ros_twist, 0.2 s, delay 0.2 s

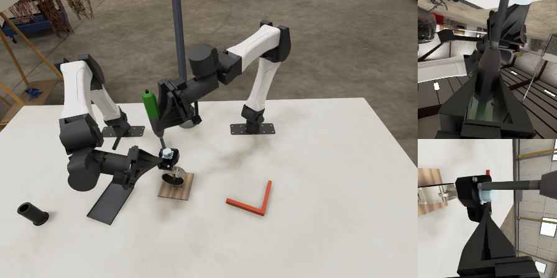R 372 -39 199, -7 88 -46, -5 46 89, 0. L 330 -27 304, 52 -84 -18, 85 53 0, 30. Camera 752 130 717, -66 -3 -75, 0 100 -3

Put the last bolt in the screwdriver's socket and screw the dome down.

right_twist: {linear: {x: 0.000, y: 0.000, z: 0.000}, angular: {x: 0.00, y: 0.00, z: 0.00}}
right_gripper: {position: 0.000}
left_twist: {linear: {x: 0.000, y: 0.000, z: 0.000}, angular: {x: 0.00, y: 0.00, z: 0.00}}
left_gripper: {position: 0.020}
